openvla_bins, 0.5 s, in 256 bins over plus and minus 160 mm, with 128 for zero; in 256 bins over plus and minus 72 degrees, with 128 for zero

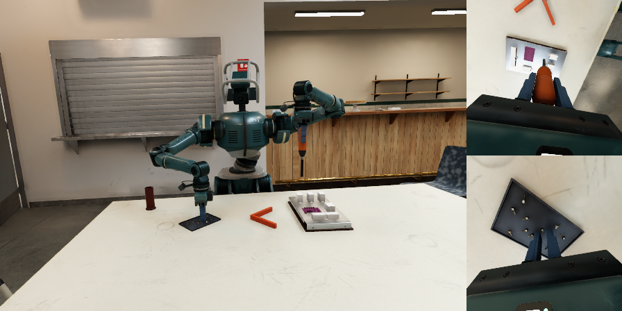R -125 261 1128, 4 98 18, -2 -18 98, 12. L 290 -68 1140, 3 98 18, -1 -18 98, 34. Base. Camera 467, -4 -98 -18

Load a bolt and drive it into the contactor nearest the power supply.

128 128 128 128 128 128 16 128 128 128 128 128 128 1 128 128 128
